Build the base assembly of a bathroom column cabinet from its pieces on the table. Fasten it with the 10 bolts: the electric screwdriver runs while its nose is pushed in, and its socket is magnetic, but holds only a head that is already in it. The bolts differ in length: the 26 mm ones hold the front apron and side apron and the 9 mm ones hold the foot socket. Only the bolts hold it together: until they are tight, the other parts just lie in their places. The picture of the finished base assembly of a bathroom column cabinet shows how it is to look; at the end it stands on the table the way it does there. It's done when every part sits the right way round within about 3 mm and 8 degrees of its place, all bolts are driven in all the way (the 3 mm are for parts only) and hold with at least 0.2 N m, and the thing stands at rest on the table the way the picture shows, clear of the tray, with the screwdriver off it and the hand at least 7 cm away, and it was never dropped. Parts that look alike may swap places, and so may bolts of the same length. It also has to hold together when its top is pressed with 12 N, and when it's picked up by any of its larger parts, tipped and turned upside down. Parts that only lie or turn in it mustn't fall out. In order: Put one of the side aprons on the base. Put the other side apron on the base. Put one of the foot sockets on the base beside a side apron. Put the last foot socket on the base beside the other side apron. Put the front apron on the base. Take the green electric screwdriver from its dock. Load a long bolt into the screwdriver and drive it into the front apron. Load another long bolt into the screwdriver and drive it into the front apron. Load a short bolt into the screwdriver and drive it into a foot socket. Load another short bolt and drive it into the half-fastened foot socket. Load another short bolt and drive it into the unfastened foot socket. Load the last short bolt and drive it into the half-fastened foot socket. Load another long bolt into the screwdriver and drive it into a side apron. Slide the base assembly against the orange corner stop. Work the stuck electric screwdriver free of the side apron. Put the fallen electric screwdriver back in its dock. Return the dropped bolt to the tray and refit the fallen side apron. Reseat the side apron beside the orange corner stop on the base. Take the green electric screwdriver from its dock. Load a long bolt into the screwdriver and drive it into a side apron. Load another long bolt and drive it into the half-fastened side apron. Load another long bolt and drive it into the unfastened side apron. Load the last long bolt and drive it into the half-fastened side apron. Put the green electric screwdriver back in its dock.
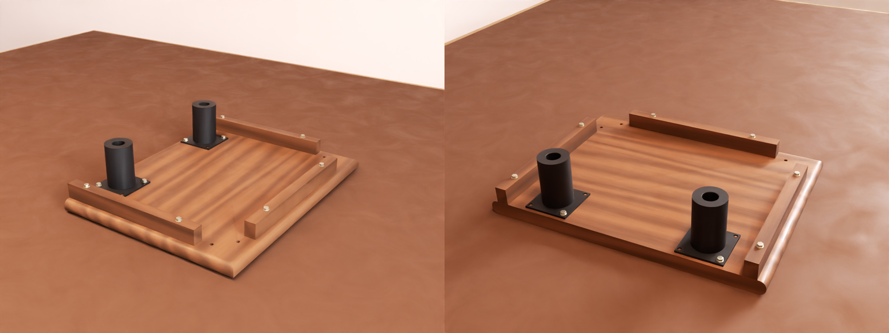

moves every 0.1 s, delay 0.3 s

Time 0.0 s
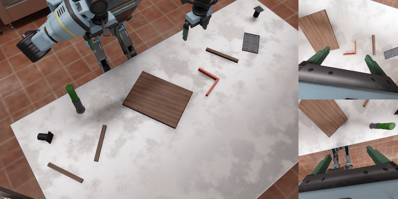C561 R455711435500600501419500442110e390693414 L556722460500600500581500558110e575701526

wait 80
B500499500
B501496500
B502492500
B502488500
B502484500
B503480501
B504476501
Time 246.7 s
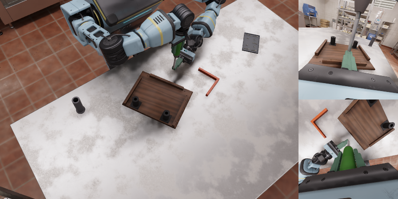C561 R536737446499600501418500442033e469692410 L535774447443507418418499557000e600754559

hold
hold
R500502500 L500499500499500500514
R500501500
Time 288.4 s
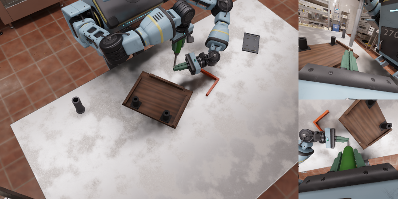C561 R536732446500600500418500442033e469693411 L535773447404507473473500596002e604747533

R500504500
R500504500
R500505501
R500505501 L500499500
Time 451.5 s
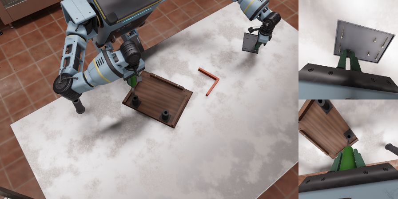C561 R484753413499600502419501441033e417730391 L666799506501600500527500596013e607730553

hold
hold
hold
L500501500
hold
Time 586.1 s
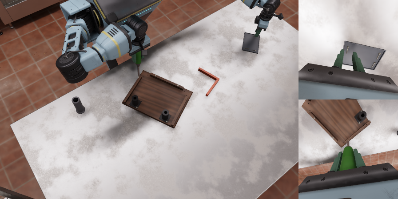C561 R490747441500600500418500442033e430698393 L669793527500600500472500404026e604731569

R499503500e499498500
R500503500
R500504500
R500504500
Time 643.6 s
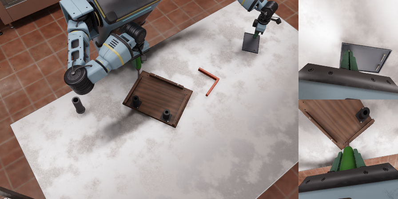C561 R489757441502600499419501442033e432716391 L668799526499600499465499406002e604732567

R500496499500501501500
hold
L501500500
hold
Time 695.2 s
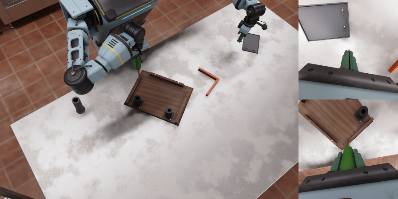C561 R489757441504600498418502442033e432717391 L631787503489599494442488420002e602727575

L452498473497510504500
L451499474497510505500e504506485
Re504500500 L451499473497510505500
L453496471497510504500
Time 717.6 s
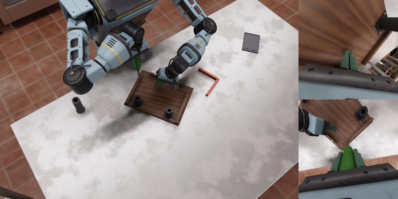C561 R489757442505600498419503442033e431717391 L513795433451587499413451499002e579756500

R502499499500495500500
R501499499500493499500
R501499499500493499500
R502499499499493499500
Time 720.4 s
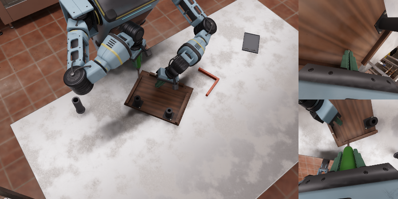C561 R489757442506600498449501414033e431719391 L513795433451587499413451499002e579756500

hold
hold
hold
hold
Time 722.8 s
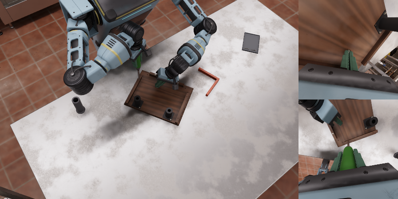C561 R489757442506600498449501414033e431719391 L513795433451587499413451499002e579756500

hold
hold
hold
hold
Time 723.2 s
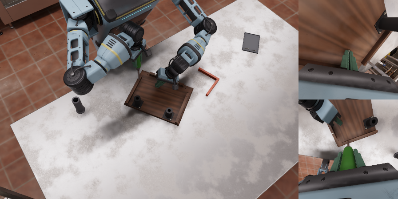C561 R489757442506600498449501414033e431719391 L513795433451587499413451499002e579756500

R501498499
R501497499
R501494499
R501492499
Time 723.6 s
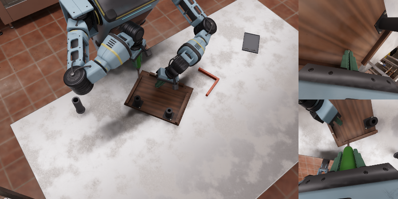C561 R489757442506600498449501414033e431719391 L513795433451587499413451499002e579756500

R502490499
R500499499 L500512500
R501500500
hold
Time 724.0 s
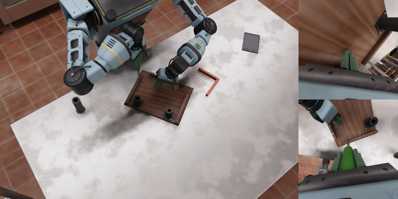C561 R489756442505600498449501414033e431719391 L513795433451587500413451499002e579755499

hold
hold
hold
hold
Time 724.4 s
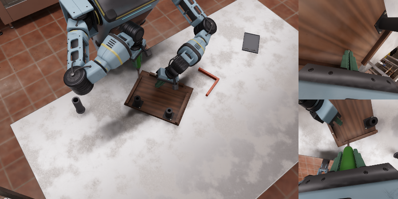C561 R489757442505600498449501414033e431719391 L513795433451587499413451499002e579755499

hold
hold
hold
hold
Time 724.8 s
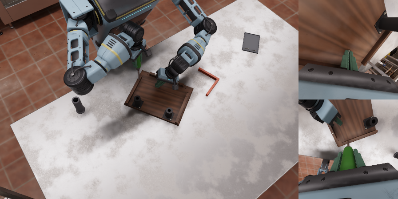C561 R489757442505600498449501414033e431719391 L513795433451587499413451499002e579756499

hold
hold
hold
hold
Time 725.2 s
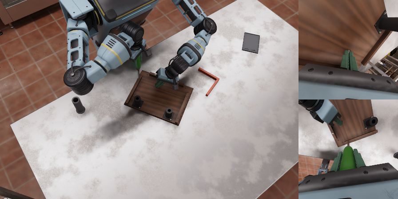C561 R489757442506600498449501414033e431719391 L513795433451587499413451499002e579755499

hold
hold
hold
hold
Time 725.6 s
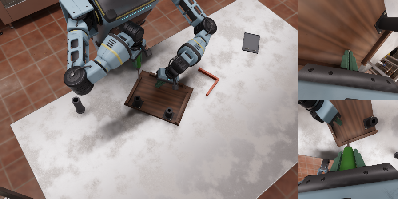C561 R489757442506600498449501414033e431719391 L513795433451587499413451499002e579755499

hold
hold
hold
hold
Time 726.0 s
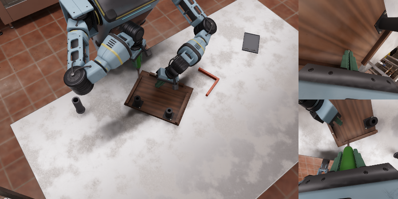C561 R489757442506600498449501414033e431719391 L513795433451587499413451499002e579756499

hold
hold
hold
hold
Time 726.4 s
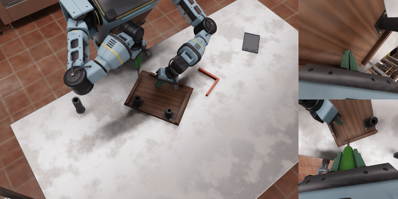C561 R489757442505600498449501414033e431719391 L513795433451587499413451499002e579756499

hold
hold
hold
hold
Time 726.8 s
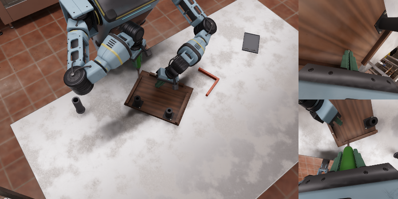C561 R489757442505600498449501414033e431719391 L513795433451587499413451499002e579755499

hold
hold
hold
hold
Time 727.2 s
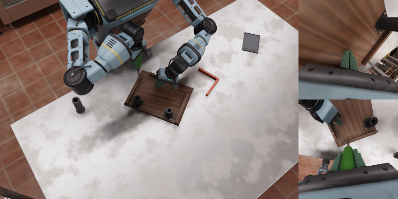C561 R489757442506600498449501414033e431719391 L513795433451587499413451499002e579756499

hold
hold
hold
hold
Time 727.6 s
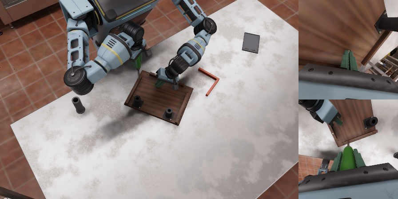C561 R489757442506600498449501414033e431719391 L513795433451587499413451499002e579755499

hold
hold
hold
hold
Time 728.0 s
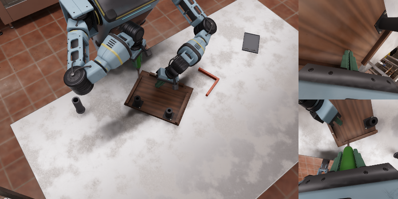C561 R489757442505600498449501414033e431719391 L513795433451587499413451499002e579756499

hold
hold
hold
hold
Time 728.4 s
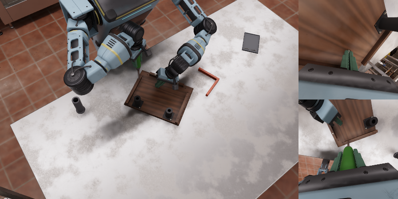C561 R489757442505600498449501414033e431719391 L513795433451587499413451499002e579756499

hold
hold
hold
hold
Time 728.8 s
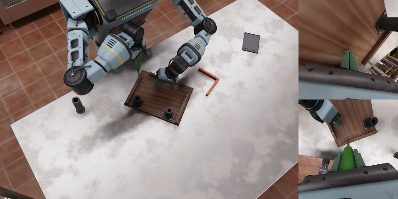C561 R489757442505600498449501414033e431719391 L513795433451587499413451499002e579756499

hold
hold
hold
hold
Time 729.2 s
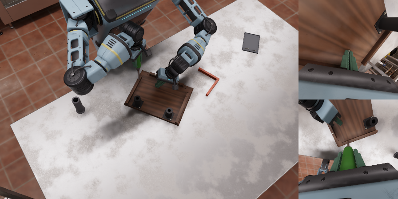C561 R489757442505600498449501414033e431719391 L513795433451587499413451499002e579756499

R501499499
hold
hold
hold
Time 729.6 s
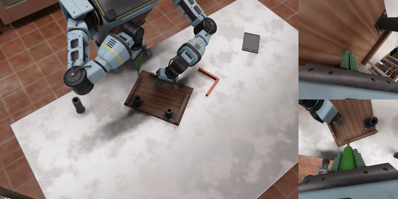C561 R489757442505600498449501414033e431719391 L513795433451587499413451499002e579756499

hold
hold
hold
hold
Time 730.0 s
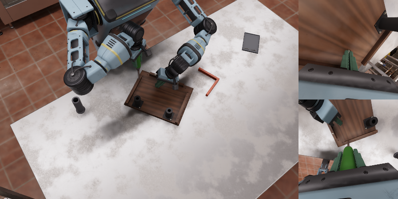C561 R489757442506600498449501414033e431719391 L513795433451587499413451499002e579756499

hold
hold
hold
hold
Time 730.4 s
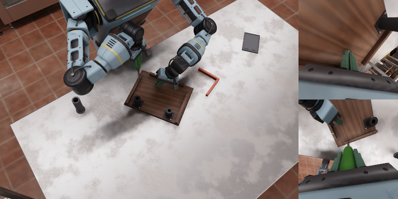C561 R489757442506600498449501414033e431719391 L513795433451587499413451499002e579756499

hold
hold
hold
hold
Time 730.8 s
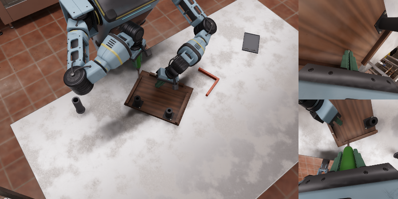C561 R489757442506600498449501414033e431719391 L513795433451587499413451499002e579756499

hold
hold
hold
hold
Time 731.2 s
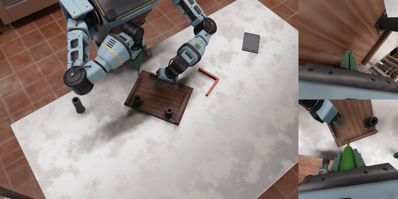C561 R489757442506600498449501414033e431719391 L513795433451587499413451499002e579756499

hold
hold
hold
hold
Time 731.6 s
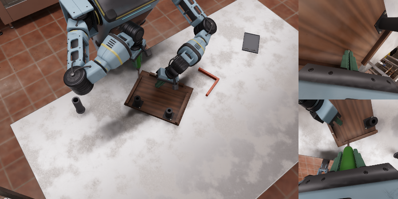C561 R489757442506600498449501414033e431719391 L513795433451587499413451499002e579756499

hold
hold
hold
hold
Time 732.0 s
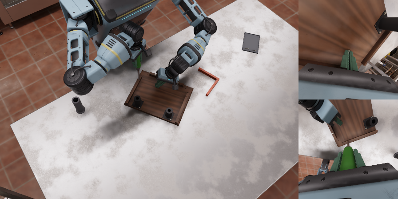C561 R489757442506600498449501414033e431719391 L513795433451587499413451499002e579756499

hold
hold
hold
L500513500
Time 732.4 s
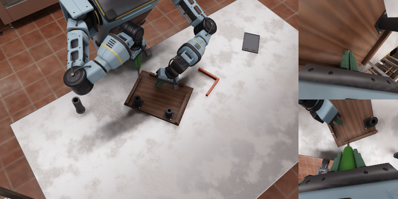C561 R489757442506600498449501414033e431719391 L513795433451587499413451499002e579755499

R502499500 L500515500
L500516500
hold
L500517500
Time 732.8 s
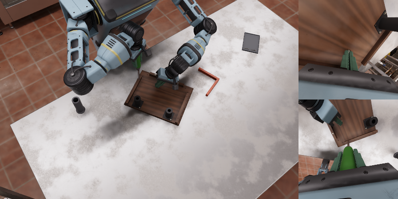C561 R489757442506600498449501414033e431719391 L513795433451587499413451499002e579756499

hold
hold
hold
hold
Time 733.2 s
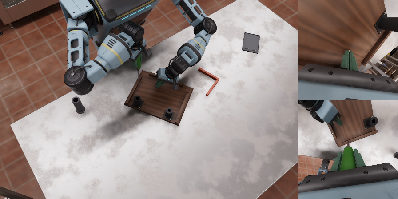C561 R489757442505600498449501414033e431719391 L513795433451587499413451499002e579756499

hold
R501499499501500499500
hold
hold
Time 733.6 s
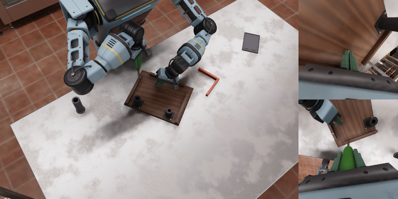C561 R489757442505600498449501414033e431719391 L513795433451587499413451499002e579756499

hold
hold
hold
hold
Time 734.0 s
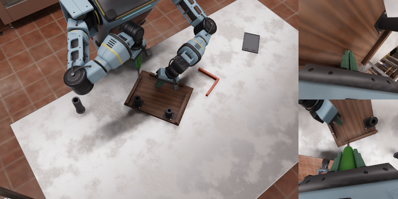C561 R489757442505600498449501414033e431719391 L513795433451587499413451499002e579756499

R502498499
R501496499
R501494499
R500493500500500498500
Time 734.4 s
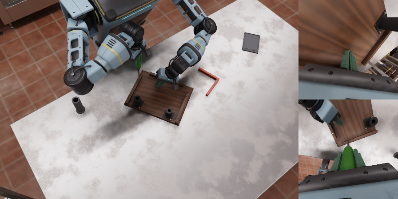C561 R489757442505600498449501414033e431719391 L513795433451587499413451499002e579756499

R499492500500500497500
R498492500 L500516500
R498492501500500497500
R498492502499500496500
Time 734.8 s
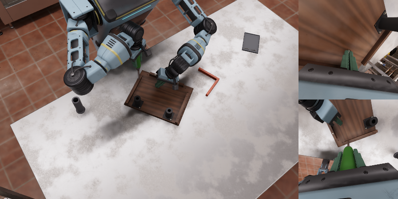C561 R488757442506600498449501414033e431719391 L513795433451587500413451499002e579756499

R498493502499500496500
R498493502499500496500
R497493502499500495500
R497493501499500495500
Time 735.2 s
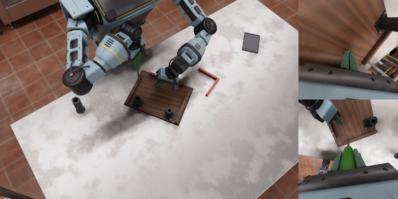C561 R488757442508600497449501414033e430719391 L513795433451587500413451499002e579756499

R496493501499499495500
R496493502498499494500
hold
hold
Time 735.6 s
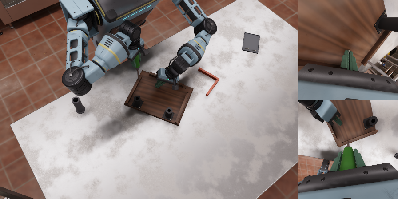C561 R487757442509599496449502414033e429719391 L513795433451587500413451499002e579756499

R497493501
hold
hold
hold
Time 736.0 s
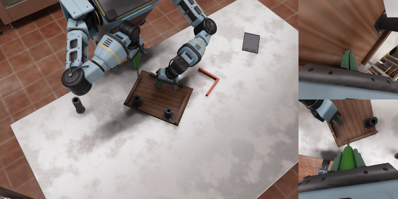C561 R487757442510599496449502414033e429719391 L513795433450587500413450500002e579756499

hold
hold
hold
hold
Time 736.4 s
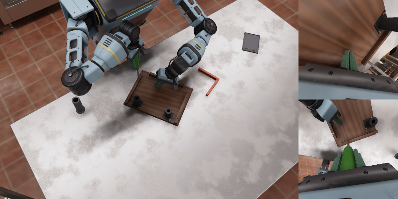C561 R487757442510599496449502414033e429719391 L513795433450587500413450500002e579756499

hold
hold
hold
hold
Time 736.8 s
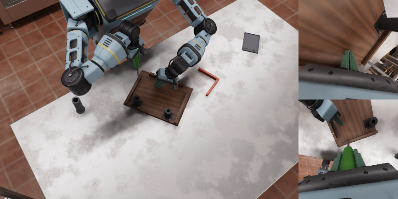C561 R487757442510599496449502414033e429719391 L513795433450587500413450500002e579756499

hold
hold
hold
hold
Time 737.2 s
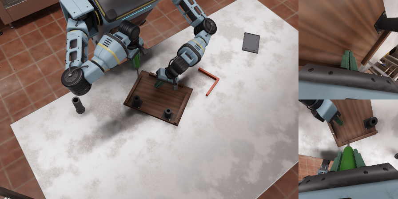C561 R487757442510599496449502414033e428719391 L513795433450587500413450500002e579756499

hold
hold
hold
hold
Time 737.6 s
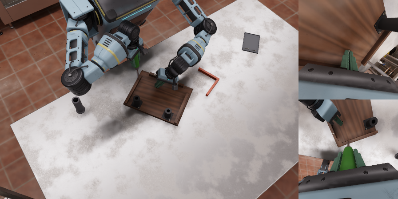C561 R487757442510599496449502414033e428719391 L513795433450587500413450500002e579756499

hold
hold
hold
hold
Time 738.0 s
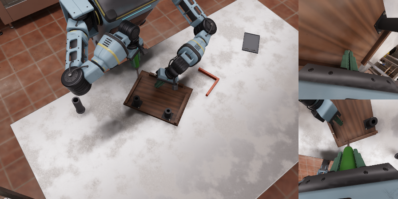C561 R487757442510599496449502414033e428719391 L513795433450587500413450500002e579756499

hold
hold
hold
hold
